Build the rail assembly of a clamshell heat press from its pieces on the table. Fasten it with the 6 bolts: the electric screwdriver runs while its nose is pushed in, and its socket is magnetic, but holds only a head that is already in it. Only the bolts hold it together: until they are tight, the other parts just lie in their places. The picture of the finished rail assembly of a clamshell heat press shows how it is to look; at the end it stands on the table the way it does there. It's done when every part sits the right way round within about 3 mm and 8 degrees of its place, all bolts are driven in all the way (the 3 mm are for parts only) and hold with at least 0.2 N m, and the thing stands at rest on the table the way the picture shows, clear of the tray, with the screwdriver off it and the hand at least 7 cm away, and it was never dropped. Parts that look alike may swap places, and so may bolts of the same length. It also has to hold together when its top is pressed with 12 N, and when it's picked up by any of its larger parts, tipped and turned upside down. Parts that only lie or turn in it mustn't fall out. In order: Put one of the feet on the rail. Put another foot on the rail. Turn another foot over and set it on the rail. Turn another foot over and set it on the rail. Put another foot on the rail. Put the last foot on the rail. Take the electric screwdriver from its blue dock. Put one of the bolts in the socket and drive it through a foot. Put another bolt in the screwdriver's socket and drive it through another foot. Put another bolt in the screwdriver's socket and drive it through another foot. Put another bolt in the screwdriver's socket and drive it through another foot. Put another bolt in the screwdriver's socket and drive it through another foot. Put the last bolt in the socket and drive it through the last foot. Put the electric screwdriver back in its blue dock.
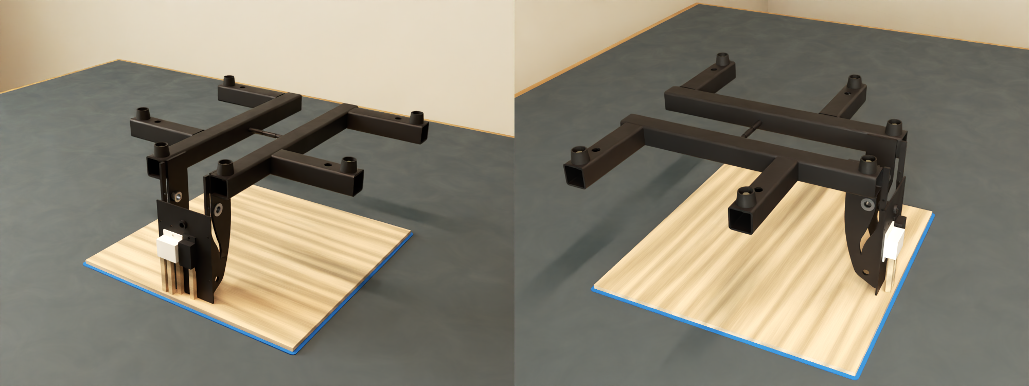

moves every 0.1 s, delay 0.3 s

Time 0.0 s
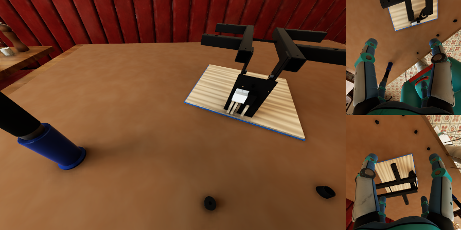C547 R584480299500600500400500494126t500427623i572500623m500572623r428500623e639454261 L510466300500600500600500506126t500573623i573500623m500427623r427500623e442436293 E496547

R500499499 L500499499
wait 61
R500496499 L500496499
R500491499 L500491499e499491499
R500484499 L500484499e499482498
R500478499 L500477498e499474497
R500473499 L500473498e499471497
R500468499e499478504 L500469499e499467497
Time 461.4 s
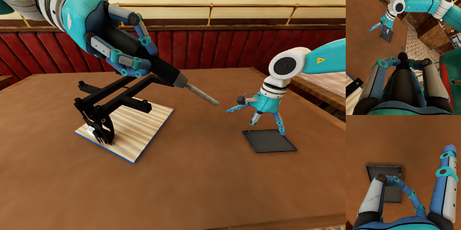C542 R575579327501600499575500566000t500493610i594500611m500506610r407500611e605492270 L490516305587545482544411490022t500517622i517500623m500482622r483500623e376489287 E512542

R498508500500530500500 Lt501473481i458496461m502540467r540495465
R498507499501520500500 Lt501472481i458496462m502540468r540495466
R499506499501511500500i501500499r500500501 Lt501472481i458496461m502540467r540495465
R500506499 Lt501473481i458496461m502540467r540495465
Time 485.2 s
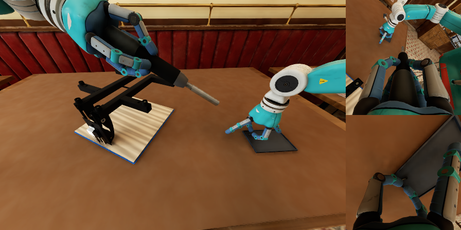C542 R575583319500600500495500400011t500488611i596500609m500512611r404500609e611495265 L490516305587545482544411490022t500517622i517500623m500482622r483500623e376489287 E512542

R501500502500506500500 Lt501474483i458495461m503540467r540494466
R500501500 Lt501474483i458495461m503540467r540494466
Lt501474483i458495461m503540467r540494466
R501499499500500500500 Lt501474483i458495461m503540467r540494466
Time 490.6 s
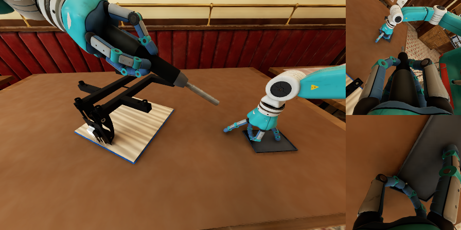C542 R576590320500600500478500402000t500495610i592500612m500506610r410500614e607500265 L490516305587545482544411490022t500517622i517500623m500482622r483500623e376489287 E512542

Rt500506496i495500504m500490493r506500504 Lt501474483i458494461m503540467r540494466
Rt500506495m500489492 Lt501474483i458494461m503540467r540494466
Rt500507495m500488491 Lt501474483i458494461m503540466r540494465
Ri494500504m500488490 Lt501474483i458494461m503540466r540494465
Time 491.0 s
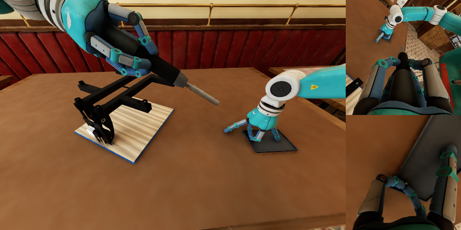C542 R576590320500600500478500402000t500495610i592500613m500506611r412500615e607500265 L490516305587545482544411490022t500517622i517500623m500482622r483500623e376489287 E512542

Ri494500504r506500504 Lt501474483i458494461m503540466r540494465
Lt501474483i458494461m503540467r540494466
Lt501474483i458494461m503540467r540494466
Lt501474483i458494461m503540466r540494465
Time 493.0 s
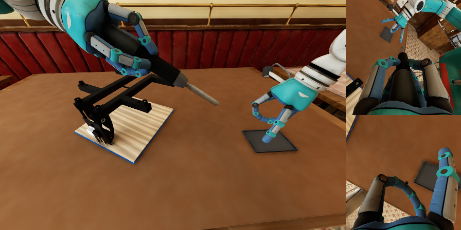C542 R564558311463592508590538478000t500495610i587500615m500505610r413500616e627486253 L490516305587545482544411490022t500517623i517500623m500482622r482500623e376489287 E512542

R485481487523462506500 Lt501474483i458494461m503540467r540494466
R485481488525463506500 Lt501474483i458494461m503540467r540494466
R483482487527463506500e506501489 Lt501474483i458494461m503540467r540494466
R482482485528464505500 Lt501474483i458494461m503540467r540494466
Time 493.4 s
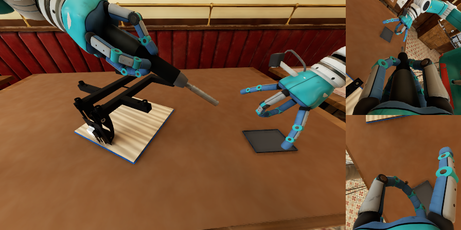C542 R558550306449585511579542544000t500495610i587500615m500505610r413500615e631486247 L490516305587545482544411490022t500517623i517500623m500482622r482500623e376489287 E512542

R480483484528467504500 Lt501474483i458494461m503540467r540494466
R479487484526471504500t500503498 Lt501474483i458494461m503540467r540494466
R482490487519480503500 Lt501474483i458494461m503540467r540494466
R487494490511489502500 Lt501474483i458494461m503540467r540494466
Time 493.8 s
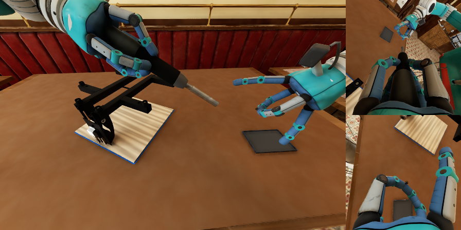C542 R549543300436576513540518590000t500495610i587500615m500505610r413500615e633488243 L490516305587545482544411490022t500517623i517500623m500482622r482500623e376489287 E512542

R492496494 Lt501474483i458494461m503540467r540494466
Lt501474483i458494461m503540467r540494466
R500498499500500500500 Lt501474483i458494461m503540467r540494466
R500498499 Lt501474483i458494461m503540467r540494466
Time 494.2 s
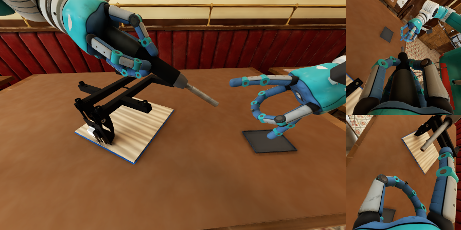C542 R543541296431571514521500598000t500495610i587500615m500506610r413500615e634490241 L490516305587545482544411490022t500517623i517500623m500482622r482500623e376489287 E512542

Lt501474483i458494461m503540467r540494466
Lt501474483i458494461m503540467r540494466
R501498498 L501498499t501474483i458494461m503540467r540494466 B506500494
R505498496500501500500 L505498500500502500500t501474483i458494462m503540467r540494466 B517500481
R511500496500503500500 L512498503500504500500t501474483i458494461m503540467r540494466 B524499470
R512501497500504500500 L514499504500504500500t501474483i458494461m503540467r540494466 B522500472
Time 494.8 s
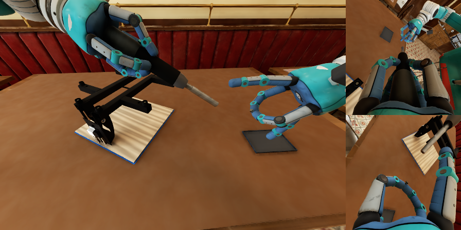C542 R544540296431571515521500598000t500495610i587500615m500506610r413500615e634490242 L490516305587546482544411490022t500517623i517500623m500482622r482500623e377489289 E512542

R504498497500502500500 L505498499500501500500t501474483i458494461m503540467r540494466 B511499485
R493496499500498500500 L491496494500498500500t501474483i458494462m503540467r540494466
R488496501501496500500 L485496492500496499500t501474483i458494462m503540467r540494466
R492499504500497500500 L491498498500497499500t501474483i458494461m503540467r540494466
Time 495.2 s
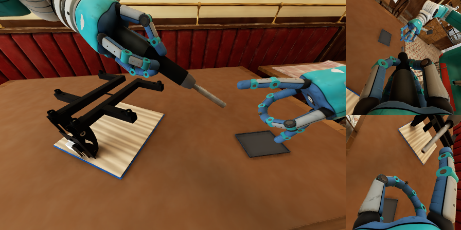C542 R547540295432571517525501597000t500495610i587500615m500506610r413500615e635488236 L494516307586546477544411489022t500517623i517500623m500482622r483500623e380490291 E512542

R497500505 L497499503500498500500t501474483i458494461m503540467r540494466
R499498501500499500500 Lt501474483i458494461m503540467r540494466
Lt501474483i458494462m503540467r540494466
Lt501474483i458494462m503540467r540494466
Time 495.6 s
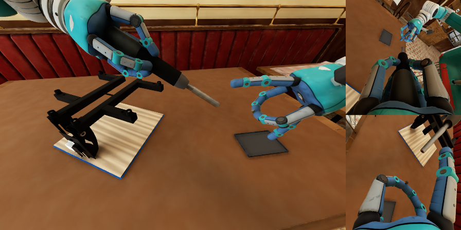C542 R543541296431571515521501598000t500495610i587500615m500506610r413500615e633490240 L489516305587545481544411491022t500517623i517500623m500482622r483500623e376489288 E512542

Lt501474483i458494461m503540467r540494466
Lt501474483i458494461m503540467r540494466
Lt501474482i458494461m503540467r540494466 B500500500
Lt501474483i458494462m503540467r540494466
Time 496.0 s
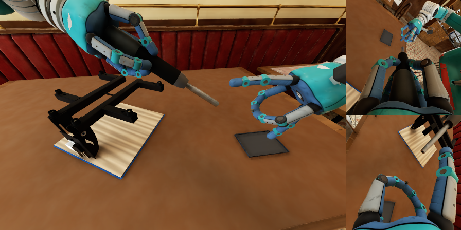C542 R543540295431571514521500598000t500495610i587500615m500506610r413500615e632490240 L489516305587545481544411490022t500517623i517500623m500482622r483500623e375489288 E512542

Lt501474483i458494462m503540467r540494466
Lt501474482i458494461m503540467r540494466
Lt501474483i458494461m503540467r540494466
Lt501474482i458494461m503540467r540494466
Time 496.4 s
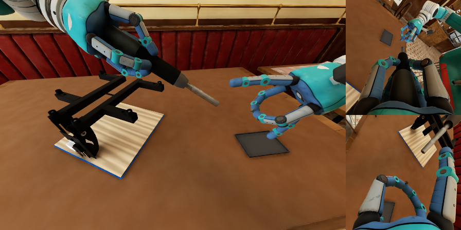C542 R543540295431571514521500598000t500495610i587500615m500506610r413500615e632490239 L489516304587545481544411490022t500517623i517500623m500482622r483500623e375489288 E512542

Lt501474483i458494462m503540467r540494466
Lt501474483i458494462m503540467r540494466
Lt501474482i458494461m503540467r540494466
Lt501474482i458494461m503540467r540494466
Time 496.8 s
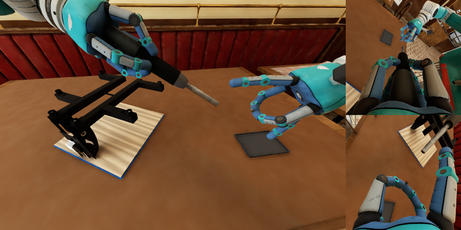C542 R543540297431571514520500598000t500495610i587500615m500506610r413500615e633489241 L490515305587545482544411491022t500517623i517500623m500482622r483500623e376488288 E512542

Lt501474482i458494461m503540467r540494466
Lt501474483i458494462m503540467r540494466
Lt501474483i458494462m503540468r540494466
Lt501474482i458494461m503540467r540494466
Lt501474483i458494461m503540467r540494466
Lt501474482i458494461m503540467r540494466
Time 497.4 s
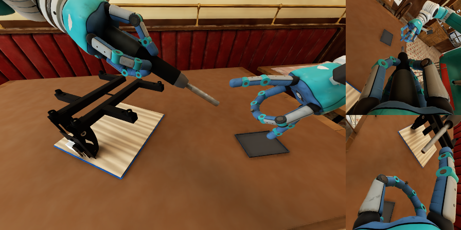C542 R543540297431571514520500598000t500495610i587500615m500506610r413500615e633489241 L490516305587545482544411491022t500517623i517500623m500482622r483500623e376488288 E512542

Lt501474483i458494462m503540467r540494466
Lt501474483i458494462m503540467r540494466
Lt501474482i458494461m503540467r540494466
Lt501474482i458494461m503540467r540494466
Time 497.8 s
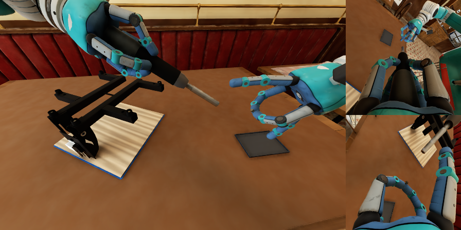C542 R543540297431571514520500598000t500495610i587500615m500506610r413500615e633489241 L490515305587545482544411491022t500517623i517500623m500482622r483500623e376488288 E512542

Rm500496498 Lt501474482i458494461m503540467r540494466
Lt501474483i458494462m503540467r540494466
Lt501474483i458494462m503540467r540494466
Lt501474482i458494461m503540467r540494466
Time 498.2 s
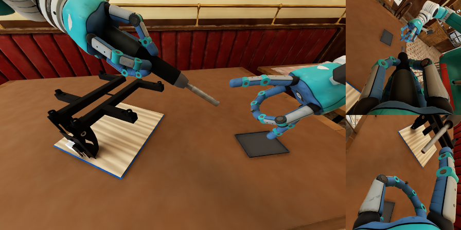C542 R543540297431571514520500598000t500495610i587500615m500506610r413500615e633489241 L490515305587545482544411491022t500517622i517500623m500482622r483500623e376488288 E512542

Lt501474482i458494461m503540467r540494466
Lt501474482i458494461m503540467r540494466
Lt501474483i458494462m503540467r540494466
Lt501474483i458494462m503540467r540494466
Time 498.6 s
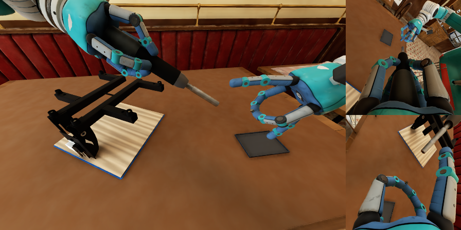C542 R543540297431571514520500598000t500495610i587500615m500505611r413500615e633489241 L490515305587545482544411491022t500517623i517500623m500482622r483500623e376488288 E512542

Lt501474482i458494461m503540467r540494466
Lt501474482i458494461m503540467r540494466
Lt501474482i458494461m503540467r540494466
Lt501474483i458494462m503540467r540494466
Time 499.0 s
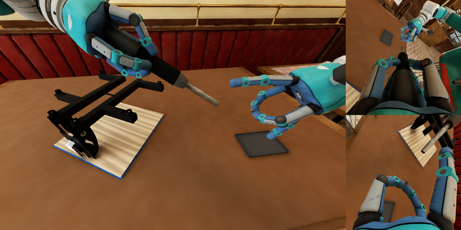C542 R543540297431571514520500598000t500495610i587500615m500505611r413500615e633489241 L490515305587545482544411491022t500517623i517500623m500482622r483500623e376488288 E512542

Lt501474483i458494462m503540467r540494466
Lt501474483i458494462m503540467r540494466
Lt501474482i458494461m503540467r540494466
Lt501474482i458494461m503540467r540494466
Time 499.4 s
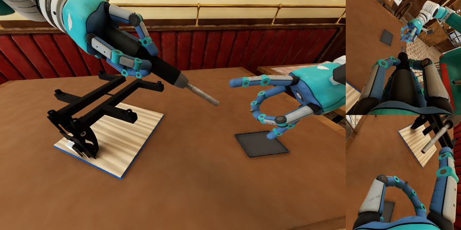C542 R543540297431571514520500598000t500495610i587500615m500505611r413500615e633489241 L490515305587545482544411491022t500517623i517500623m500482622r483500623e376488288 E512542

Lt501474483i458494462m503540467r540494466
Lt501474483i458494462m503540467r540494466
Lt501474483i458494462m503540467r540494466
Lt501474482i458494461m503540467r540494466
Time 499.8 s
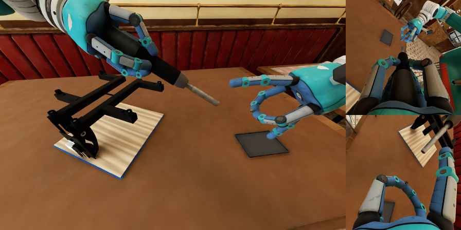C542 R543540297431571514520500598000t500495610i587500615m500505611r413500615e633489241 L490515305587545482544411491022t500517622i517500623m500482622r483500623e376488288 E512542

Lt501474482i458494461m503540467r540494466
Lt501474483i458494462m503540467r540494466
Lt501474483i458494462m503540467r540494466
Lt501474483i458494462m503540467r540494466
